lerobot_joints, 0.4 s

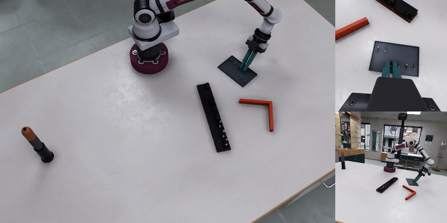R joints -63 62 72 -45 83 125, 262 327 18, 13 -48 -87, -96 -26 0, 7. Camera 888 -409 1184, -44 25 -86, 50 86 -1
{"j1.pos": -62.8, "j2.pos": 62.3, "j3.pos": 72.1, "j4.pos": -45.4, "j5.pos": 82.5, "j6.pos": 125.3, "grip.pos": 8}

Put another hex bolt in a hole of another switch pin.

{"j1.pos": -62.0, "j2.pos": 61.6, "j3.pos": 72.0, "j4.pos": -44.9, "j5.pos": 83.6, "j6.pos": 122.8, "grip.pos": 7}
